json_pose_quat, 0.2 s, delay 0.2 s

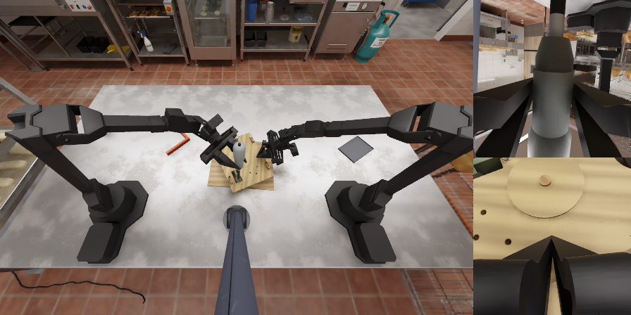R 260 -99 809, -3 58 -82, 100 4 0, 0. L 140 -13 973, -64 -75 -18, 76 -65 0, 29. Head 0 60. Camera -93 0 1412, 50 0 -87, 0 -100 0
{"right": {"position": [0.260, -0.099, 0.809], "rotation": [0.219, -0.659, -0.689, -0.209], "gripper": 0.000}, "left": {"position": [0.140, -0.013, 0.973], "rotation": [0.269, 0.697, 0.323, -0.581], "gripper": 0.029}, "head": [0.001, 1.046]}

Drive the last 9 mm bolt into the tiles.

{"right": {"rotation": [0.218, -0.659, -0.689, -0.209]}, "left": {"position": [0.132, -0.014, 0.960], "rotation": [0.270, 0.697, 0.324, -0.580], "gripper": 0.019}}
